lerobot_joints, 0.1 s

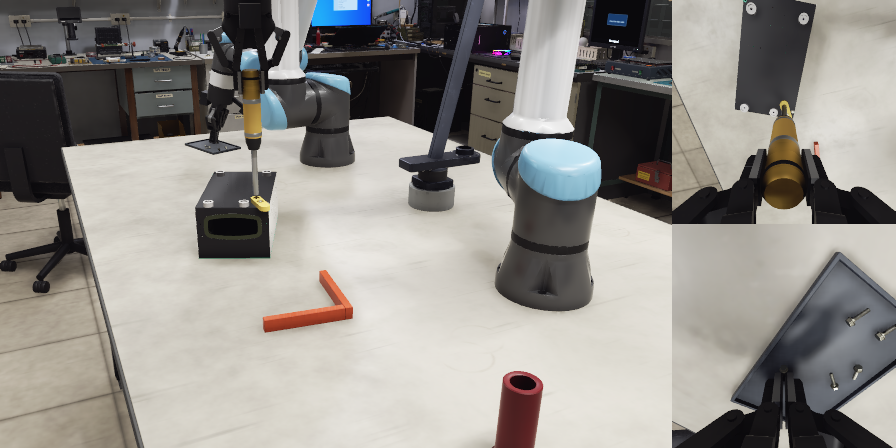R joints -78 0 151 161 81 -40, 294 -710 30, 18 -14 -97, 61 79 0, 2. L joints 26 -2 97 95 90 -78, 430 91 312, 0 0 -100, -97 24 0, 30. Camera 755 1112 471, -40 -84 -36, -91 42 1
{"right_j1.pos": -78.5, "right_j2.pos": 0.3, "right_j3.pos": 150.6, "right_j4.pos": 161.4, "right_j5.pos": 80.9, "right_j6.pos": -40.1, "right_grip.pos": 2, "left_j1.pos": 26.0, "left_j2.pos": -1.8, "left_j3.pos": 97.0, "left_j4.pos": 95.2, "left_j5.pos": 90.1, "left_j6.pos": -77.8, "left_grip.pos": 35}

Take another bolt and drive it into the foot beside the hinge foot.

{"right_j1.pos": -78.5, "right_j2.pos": 0.3, "right_j3.pos": 150.6, "right_j4.pos": 161.4, "right_j5.pos": 80.9, "right_j6.pos": -40.1, "right_grip.pos": 0, "left_j1.pos": 26.0, "left_j2.pos": -1.8, "left_j3.pos": 97.3, "left_j4.pos": 95.6, "left_j5.pos": 90.1, "left_j6.pos": -77.8, "left_grip.pos": 0}
